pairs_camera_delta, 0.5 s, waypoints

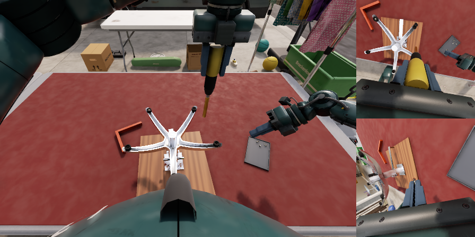R 274 54 557, -69 47 55, 72 42 55, 2. L 85 -119 379, 0 69 73, 100 1 0, 34. Base. Head 0 47. Camera 606, 0 -68 -73

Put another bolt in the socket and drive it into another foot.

R: position x=-65 y=-29 z=-11 rotation rx=+35.6 ry=-30.6 rz=-8.2 grip=-2 | L: position x=+4 y=+1 z=-2 rotation rx=+0.0 ry=+0.2 rz=-0.1 grip=-34 | base forward=+0 left=+0 turn_left=+0.0
